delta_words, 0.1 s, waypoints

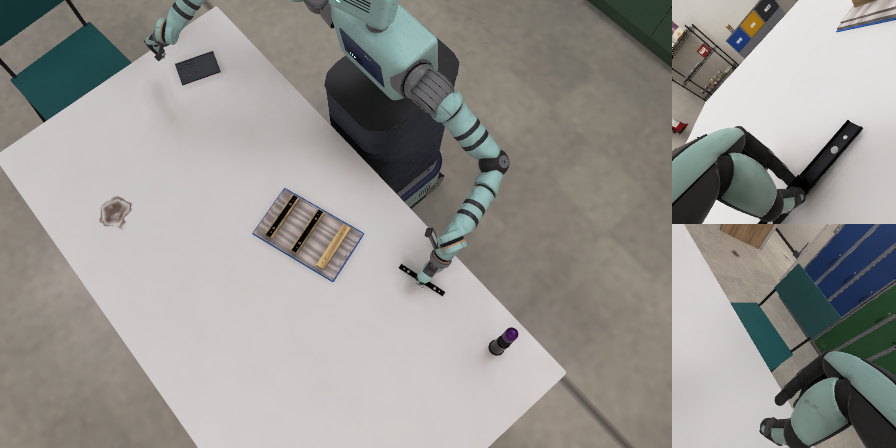R -715 1828 1328, 0 100 0, -85 0 53, 9, tips 13 24 104, 13 54 105, 5 37 62. L 188 1893 503, 0 100 1, 63 0 78, 0, tips 13 -30 104, 14 -47 104, 5 -37 55. Base. Camera 1909, -4 94 34, 100 5 0

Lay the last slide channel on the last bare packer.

R right 0 tipleft 1 close 1t500500500i500500500m500500500 L left 13 up 33 away 5 tipaway 0t500496499i500503499m500500500 B500499500
